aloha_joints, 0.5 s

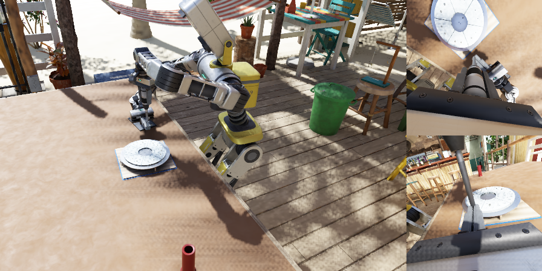R joints 51 49 -79 97 -24 48 -105, 380 -33 80, -14 98 -13, 99 14 0, 2. L joints 114 11 -97 95 -66 86 -60, 380 -23 226, -1 0 -100, 62 -79 -1, 33. Torso joints 331. Base. Camera 498 1232 873, -25 -79 -55, -96 28 4
[1.998, 0.187, -1.692, 1.651, -1.149, 1.508, -1.052, 0.30, 0.887, 0.853, -1.381, 1.688, -0.412, 0.844, -1.825, 0.01, 0.331, 0.000, 0.000, 0.000]

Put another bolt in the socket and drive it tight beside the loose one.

[1.997, 0.189, -1.693, 1.655, -1.153, 1.503, -1.050, 0.21, 0.881, 0.852, -1.376, 1.684, -0.404, 0.850, -1.833, 0.15, 0.331, 0.000, 0.000, 0.000]
